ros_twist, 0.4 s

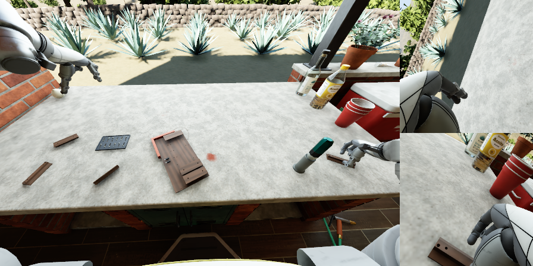R 450 -678 22, 3 6 -100, 86 -52 0, 27, tips 15 21 122, 17 80 123, 7 47 81, -11 44 71. L 624 408 319, 18 38 -91, -91 42 0, 104, tips 9 10 133, 25 -112 135, 7 -113 135, -11 -44 71. Base. Camera 134 -4 547, 69 -3 -72, -4 -100 0

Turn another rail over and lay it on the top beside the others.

right_twist: {linear: {x: -0.003, y: -0.001, z: -0.041}, angular: {x: 0.00, y: -0.02, z: 0.02}}
right_gripper: {position: 0.027}
right_thumb: {thumb_x: 0.000, thumb_y: 0.000, thumb_z: 0.000}
right_index: {index_x: 0.000, index_y: 0.000, index_z: 0.000}
right_middle: {middle_x: 0.000, middle_y: 0.000, middle_z: 0.000}
right_ring: {ring_x: 0.000, ring_y: 0.000, ring_z: 0.000}
left_twist: {linear: {x: 0.000, y: 0.000, z: 0.000}, angular: {x: 0.00, y: 0.00, z: 0.00}}
left_gripper: {position: 0.104}
left_thumb: {thumb_x: 0.000, thumb_y: 0.000, thumb_z: 0.000}
left_index: {index_x: 0.000, index_y: 0.000, index_z: 0.000}
left_middle: {middle_x: 0.000, middle_y: 0.000, middle_z: 0.000}
left_ring: {ring_x: 0.000, ring_y: 0.000, ring_z: 0.000}
cmd_vel: {linear: {x: 0.000, y: 0.000}, angular: {z: 0.000}}
